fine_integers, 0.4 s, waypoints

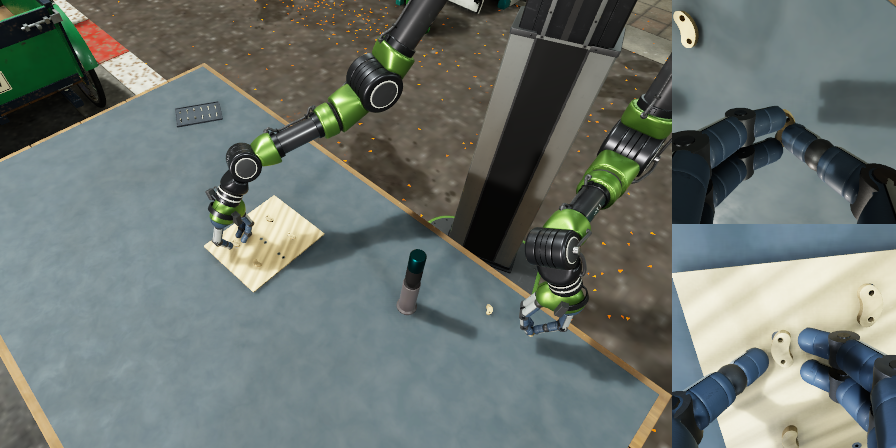R 561 -580 27, 0 0 -100, -95 31 0, 19, tips 0 -19 146, 12 18 147, -12 18 147. L 497 150 63, 14 -11 -98, -8 99 -12, 0, tips 0 7 144, 12 -8 145, -12 -7 145. Base. Camera 1097 -28 992, -56 -28 -78, -44 90 0
56075,-58005,2664,18494,-25385,45,1915,0,-1871,14559,1152,1753,14686,-1152,1754,14652,49683,14969,6348,-1344,29931,-1711,0,0,749,14391,1152,-757,14535,-1151,-736,14529,0,0,0

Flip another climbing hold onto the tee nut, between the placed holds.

56060,-58030,2664,18501,-25385,47,1851,0,-1893,14596,1151,1766,14681,-1151,1749,14687,50220,13692,9848,-6146,26795,-4970,0,0,333,14225,1152,-388,14363,-1151,-370,14358,0,9,1
